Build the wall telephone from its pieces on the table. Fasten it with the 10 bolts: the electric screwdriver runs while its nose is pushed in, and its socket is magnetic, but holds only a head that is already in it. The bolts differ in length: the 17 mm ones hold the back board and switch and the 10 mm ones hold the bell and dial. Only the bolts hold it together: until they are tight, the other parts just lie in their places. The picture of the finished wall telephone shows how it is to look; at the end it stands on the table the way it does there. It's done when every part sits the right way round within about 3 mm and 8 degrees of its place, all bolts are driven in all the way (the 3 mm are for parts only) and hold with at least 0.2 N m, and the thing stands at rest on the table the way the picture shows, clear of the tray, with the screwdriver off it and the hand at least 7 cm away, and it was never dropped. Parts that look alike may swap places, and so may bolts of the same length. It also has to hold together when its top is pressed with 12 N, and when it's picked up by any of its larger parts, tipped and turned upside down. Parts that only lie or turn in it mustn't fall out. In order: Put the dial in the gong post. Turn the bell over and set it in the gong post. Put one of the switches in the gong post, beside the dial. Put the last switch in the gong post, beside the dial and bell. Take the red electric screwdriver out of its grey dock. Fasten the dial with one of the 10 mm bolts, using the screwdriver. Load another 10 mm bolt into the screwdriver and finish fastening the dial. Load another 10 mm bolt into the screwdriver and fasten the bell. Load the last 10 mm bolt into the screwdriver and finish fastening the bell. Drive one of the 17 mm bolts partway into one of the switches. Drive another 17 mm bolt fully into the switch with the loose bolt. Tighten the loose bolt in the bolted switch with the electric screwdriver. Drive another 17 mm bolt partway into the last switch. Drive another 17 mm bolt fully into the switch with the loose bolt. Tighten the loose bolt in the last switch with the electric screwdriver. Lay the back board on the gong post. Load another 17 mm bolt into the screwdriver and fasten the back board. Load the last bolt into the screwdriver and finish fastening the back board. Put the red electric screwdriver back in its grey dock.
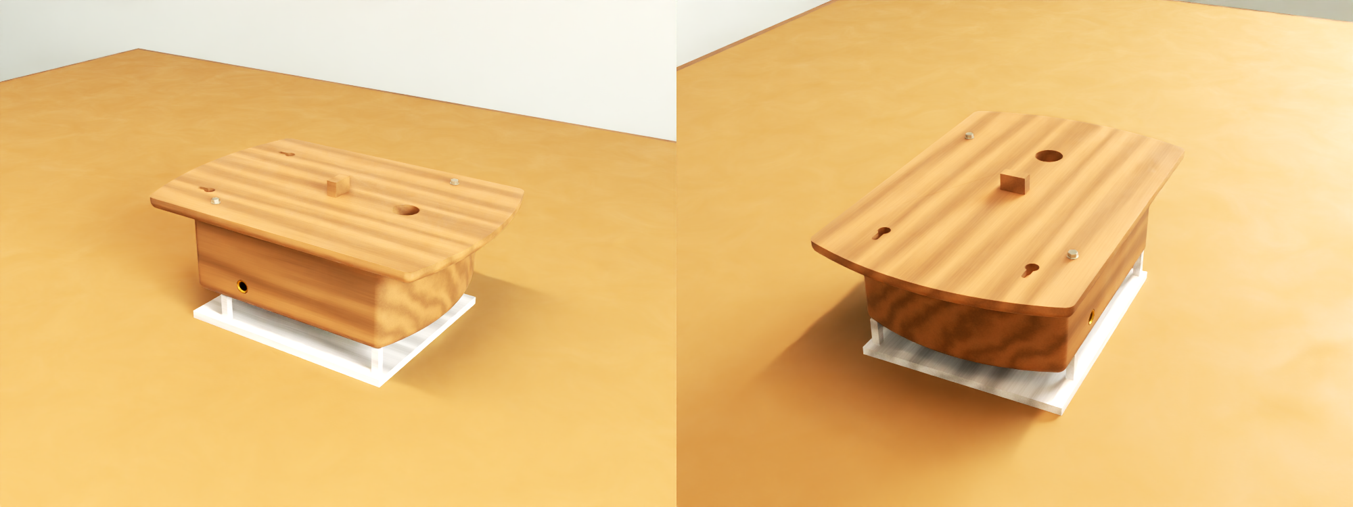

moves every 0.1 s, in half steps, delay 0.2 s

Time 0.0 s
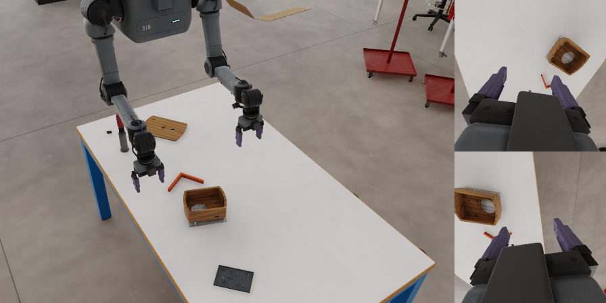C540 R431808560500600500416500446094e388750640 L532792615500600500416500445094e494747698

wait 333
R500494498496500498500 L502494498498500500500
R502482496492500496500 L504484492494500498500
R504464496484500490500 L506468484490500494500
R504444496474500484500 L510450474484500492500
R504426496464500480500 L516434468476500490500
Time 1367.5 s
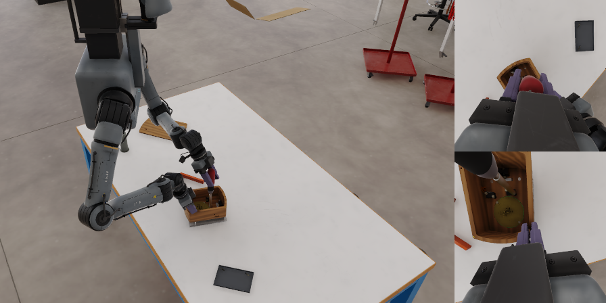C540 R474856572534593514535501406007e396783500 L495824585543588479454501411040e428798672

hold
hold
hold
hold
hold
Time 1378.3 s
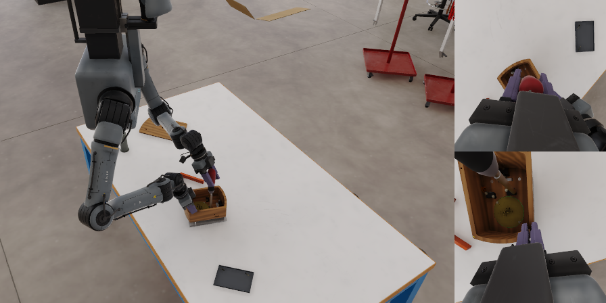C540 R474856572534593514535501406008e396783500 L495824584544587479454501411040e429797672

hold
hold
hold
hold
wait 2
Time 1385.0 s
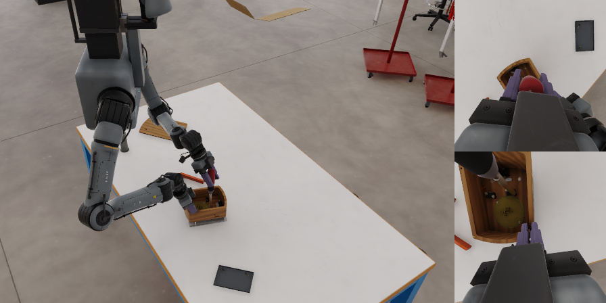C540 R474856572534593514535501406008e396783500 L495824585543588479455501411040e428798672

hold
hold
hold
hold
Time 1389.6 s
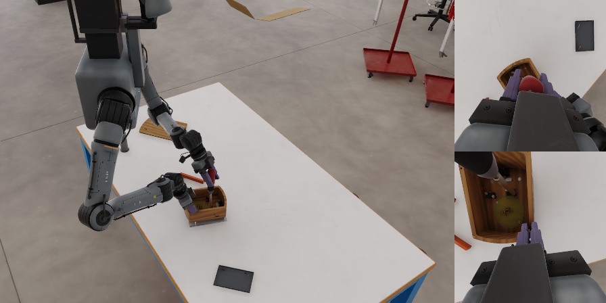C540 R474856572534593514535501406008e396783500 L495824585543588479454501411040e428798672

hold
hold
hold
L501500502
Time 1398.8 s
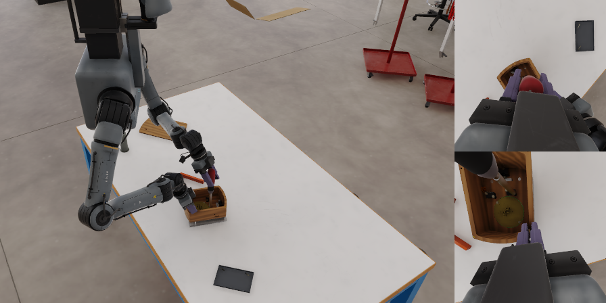C540 R474856572534593514535501406008e396783500 L495824585543588479454501411040e428798672

hold
hold
hold
hold
hold
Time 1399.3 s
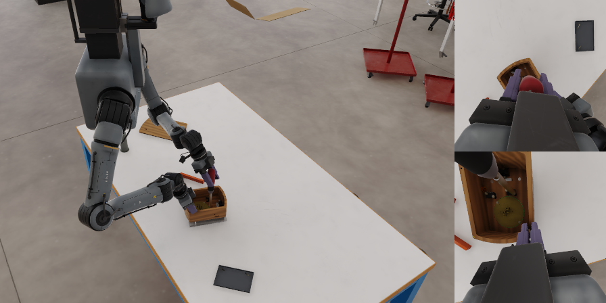C540 R474856572534593514535501406008e396783500 L495824585543588479454501411040e428798672

hold
hold
hold
hold
hold
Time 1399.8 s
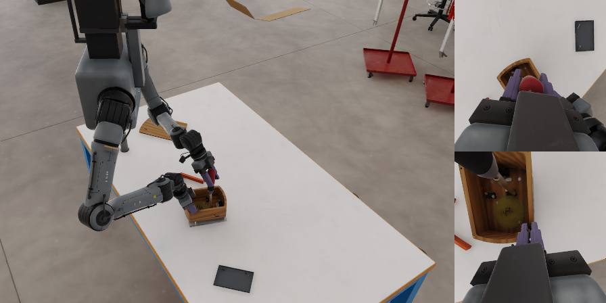C540 R474856572534593514535501406008e396783500 L495824585543588479455501411040e428798672

hold
L500498500
L501494502
L501492502
L500494500
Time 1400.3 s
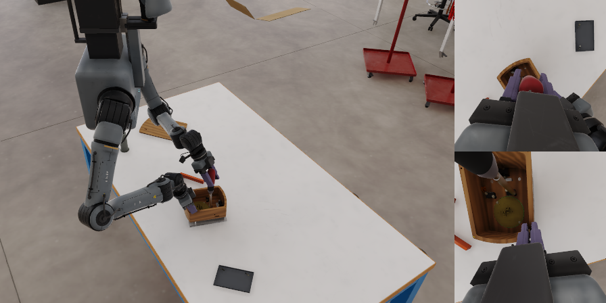C540 R474856572534593514535501406008e396783500 L495824585543588479454501411040e428797672

L498498501
L499500503
L499502503
hold
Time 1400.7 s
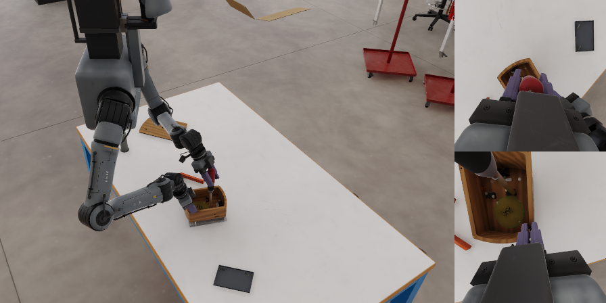C540 R474856572534593514535501406008e396783500 L495824585544587479454501411040e428797672

L500502500
L501502502
L501502502
hold
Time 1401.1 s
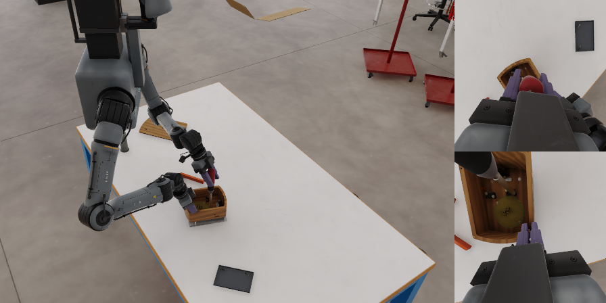C540 R474856572534593514535501406008e396783500 L495824585543588479454501411040e428798672

hold
hold
hold
hold
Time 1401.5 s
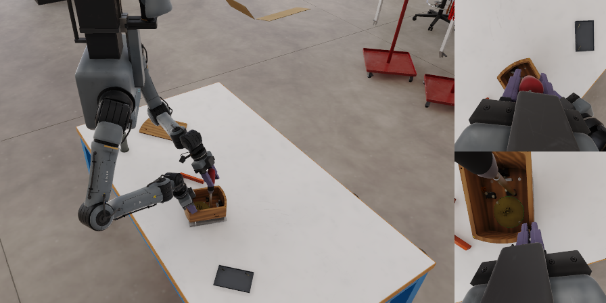C540 R474856572534593514535501406008e396783500 L495824585543588479455501411040e428798672

hold
hold
hold
hold
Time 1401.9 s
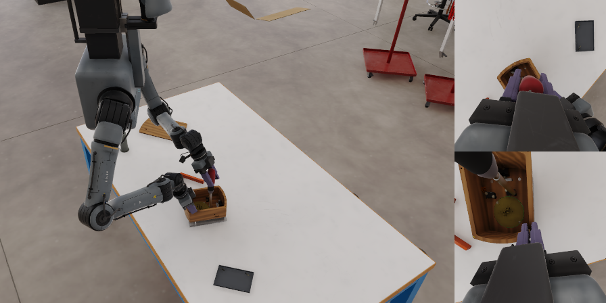C540 R474856572534593514535501406008e396783500 L495824585543588479455501411040e428798672

hold
hold
hold
hold
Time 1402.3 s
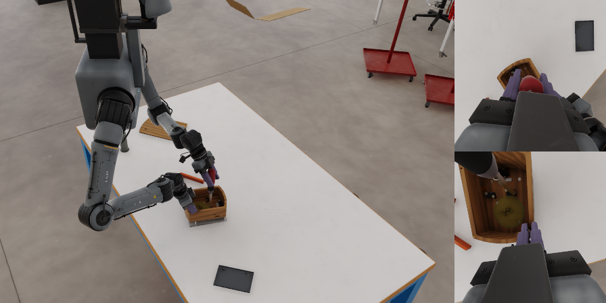C540 R474856572534593514535501406008e396783500 L495824585543588479454501411040e428798672

hold
hold
hold
hold
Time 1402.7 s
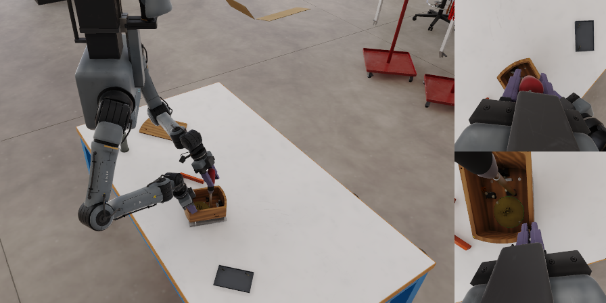C540 R474856572534593514535501406008e396783500 L495824585543588479454501411040e428798672

hold
hold
hold
hold
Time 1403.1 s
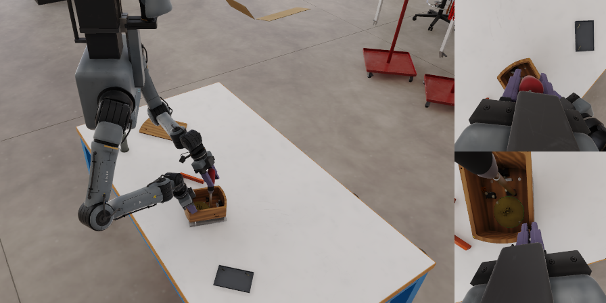C540 R474856572534593514535501406008e396783500 L495824585543588479455501411040e428798672

hold
hold
hold
hold
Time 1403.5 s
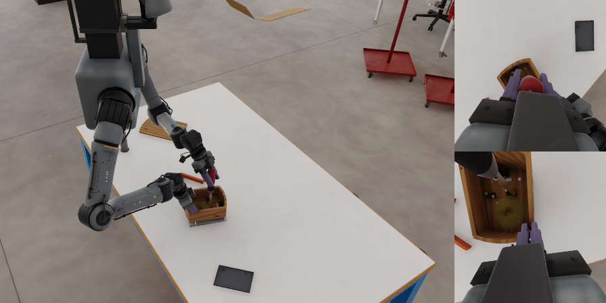C540 R474856572534593514535501406008e396783500 L495824585543588479455501411040e428798672

hold
hold
hold
hold
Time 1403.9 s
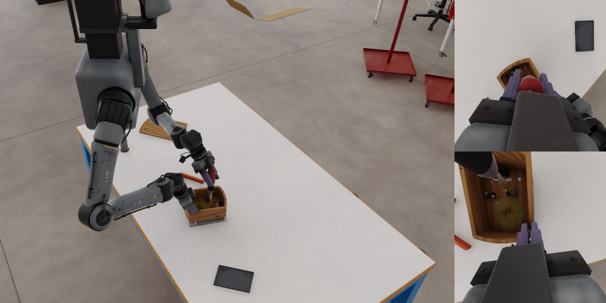C540 R474856572534593514535501406008e396783500 L495824585543588479454501411040e428798672

hold
hold
hold
hold
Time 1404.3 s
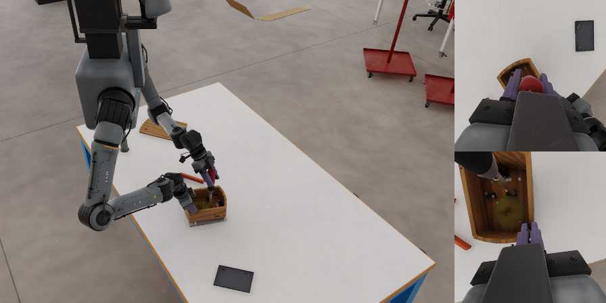C540 R474856572534593514535501406008e396783500 L495824585543588479455501411040e428798672

hold
hold
hold
hold
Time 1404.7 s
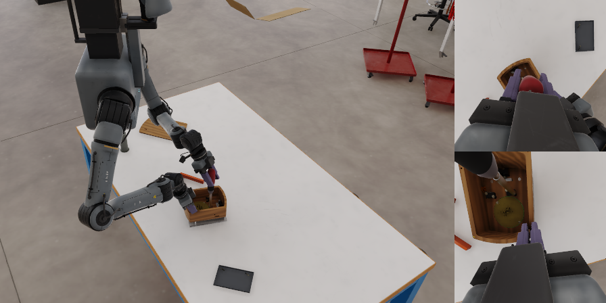C540 R474856572534593514535501406008e396783500 L495824585543588479455501411040e428798672

hold
hold
hold
hold
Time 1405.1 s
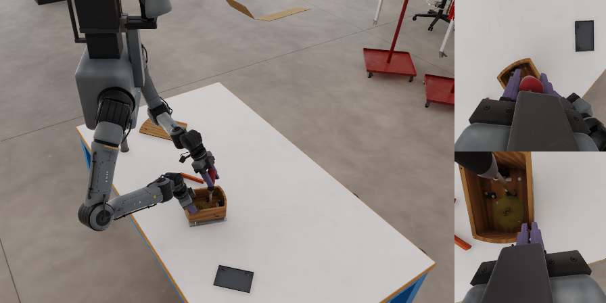C540 R474856572534593514535501406008e396783500 L495824585543588479454501411040e428798672

hold
hold
hold
hold
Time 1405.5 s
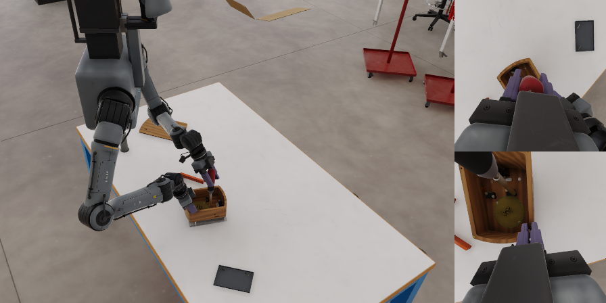C540 R474856572534593514535501406008e396783500 L495824585543588479455501411040e428798672

hold
hold
hold
hold
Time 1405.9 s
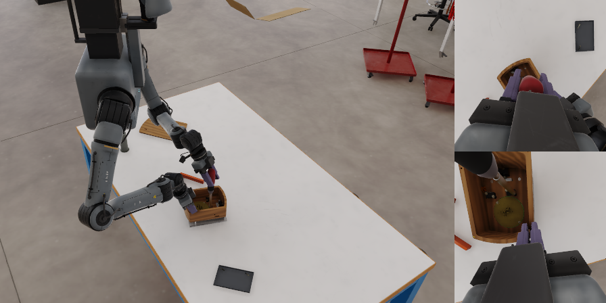C540 R474856572534593514535501406008e396783500 L495824585543588479455501411040e428798672

hold
hold
hold
hold
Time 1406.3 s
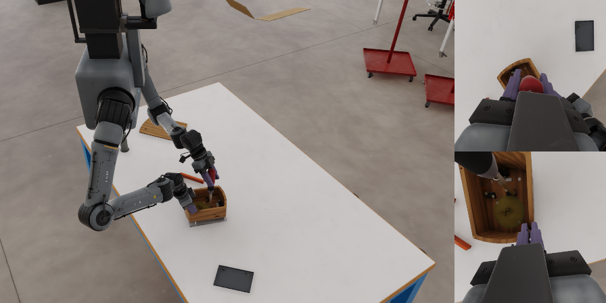C540 R474856572534593514535501406008e396783500 L495824585543588479454501411040e428798672

hold
hold
hold
hold
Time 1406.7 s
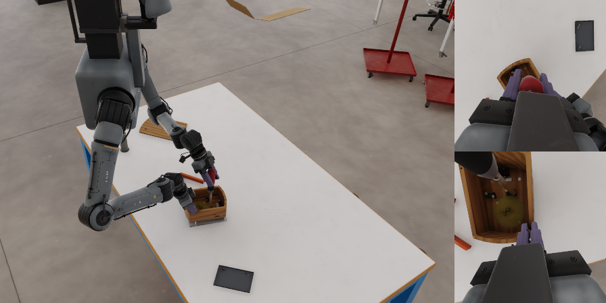C540 R474856572534593514535501406008e396783500 L495824585543588479455501411040e428798672

hold
hold
hold
hold
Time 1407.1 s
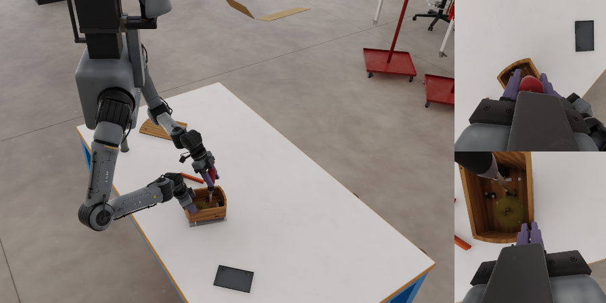C540 R474856572534593514535501406008e396783500 L495824585543588479455501411040e428798672

hold
hold
hold
hold
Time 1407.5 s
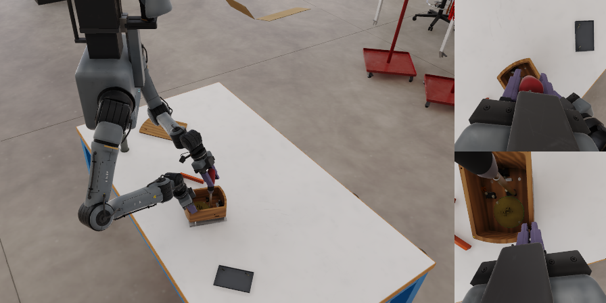C540 R474856572534593514535501406008e396783500 L495824585543588479455501411040e428798672

hold
hold
hold
hold
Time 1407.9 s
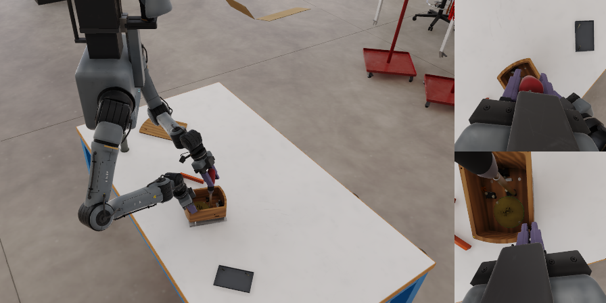C540 R474856572534593514535501406008e396783500 L495824585543588479455501411040e428798672

hold
hold
hold
L501504502
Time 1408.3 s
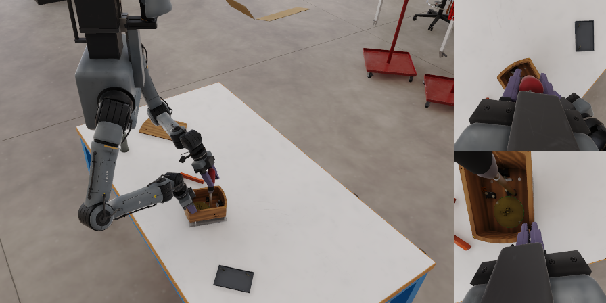C540 R474856572534593514535501406008e396783500 L495824585543588479454501411040e428798672

L500508500
L501510502
L501510502
L501510502
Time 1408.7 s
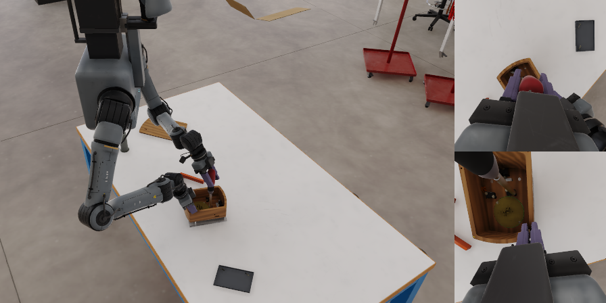C540 R474856572534593514535501406008e396783500 L495825585543588479454501411040e428798672

hold
hold
L499508503
hold
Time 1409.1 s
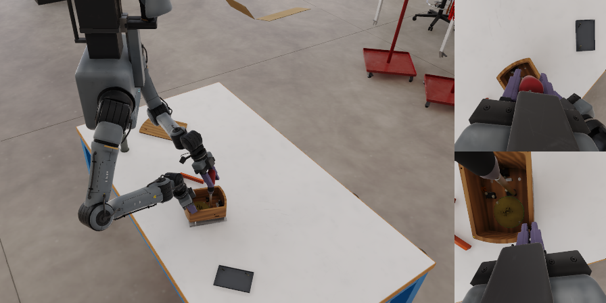C540 R474856572534593514535501406008e396783500 L495825585543588479454501411040e428798672

L501508502
L501508502
hold
hold
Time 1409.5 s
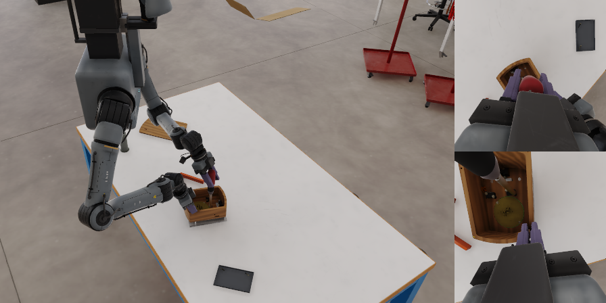C540 R474856572534593514535501406008e396783500 L495825585543588479454501411040e428798672

L500508500
hold
L501508502
hold
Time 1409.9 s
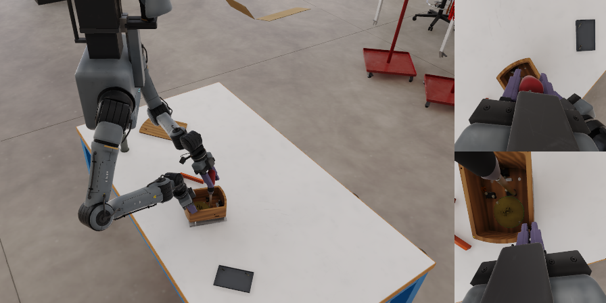C540 R474856572534593514535501406008e396783500 L495826584543588479454501411040e428798672

hold
L499508503
hold
hold
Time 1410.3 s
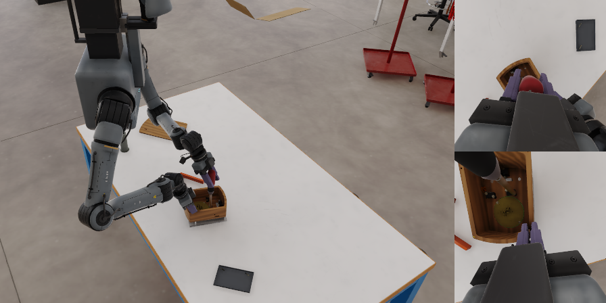C540 R474856572534593514535501406008e396783500 L495826585543588479454501411040e428798672

hold
hold
hold
hold
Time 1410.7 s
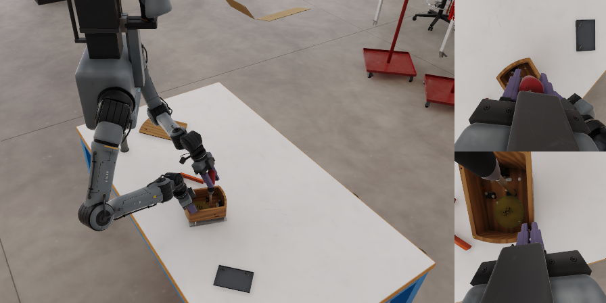C540 R474856572534593514535501406008e396783500 L495826585543588479454501411040e427798672

hold
L500508500
L501510502
hold
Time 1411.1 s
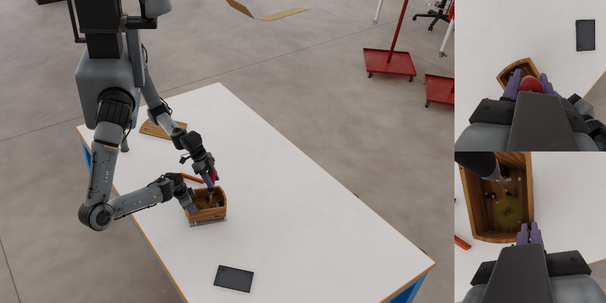C540 R474856572534593514535501406008e396783500 L495826584543588479454501411040e428798672

L499508503
hold
hold
hold
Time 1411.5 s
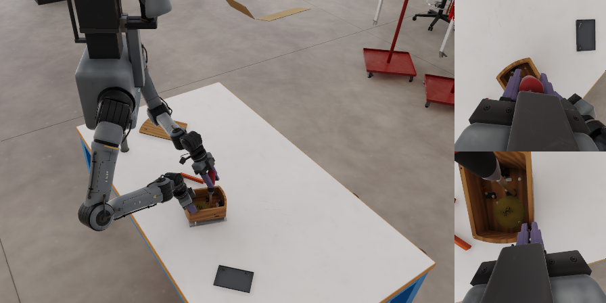C540 R474856572534593514535501406008e396783500 L495826585543588479454501411040e427798672

L500510504
hold
L501510502
hold
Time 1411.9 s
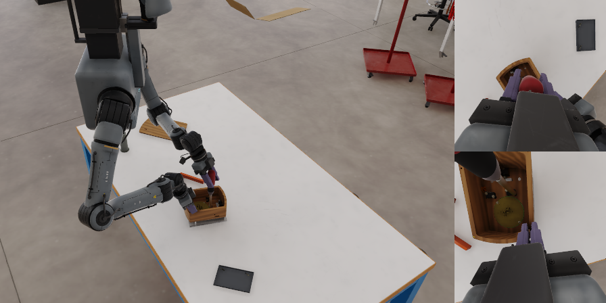C540 R474856572534593514535501406008e396783500 L495826585543588479454501411040e427798672

hold
hold
hold
hold
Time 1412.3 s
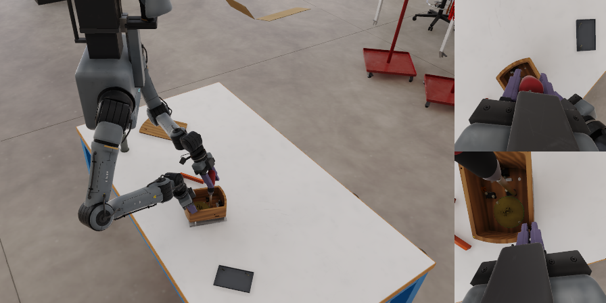C540 R474856572534593514535501406008e396783500 L495826585543588479454501411040e427798672

hold
hold
L499510503
hold
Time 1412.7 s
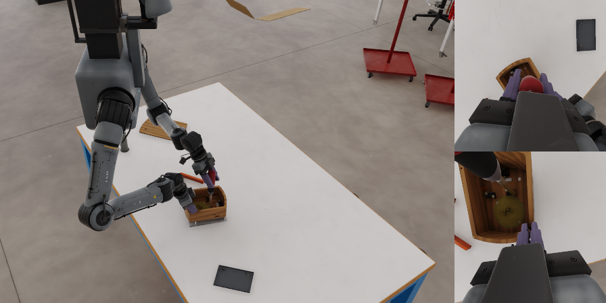C540 R474856572534593514535501406008e396783500 L495826585543588479454501411040e427798672

hold
hold
hold
L501508502
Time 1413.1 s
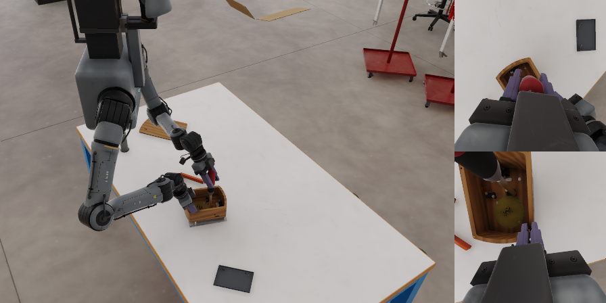C540 R474856572534593514535501406008e396783500 L495827585543588479454501411040e427798672

hold
L501510502
hold
hold
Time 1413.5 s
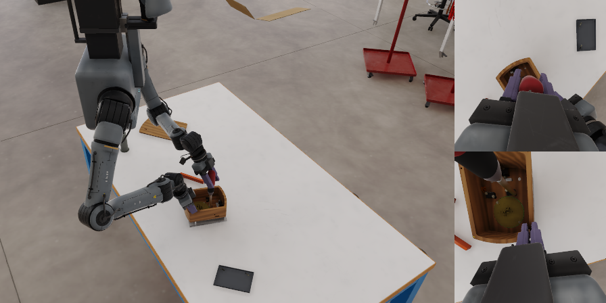C540 R474856572534593514535501406008e396783500 L495827585543588479454501411040e427798672

hold
L498510501
L499510503
hold
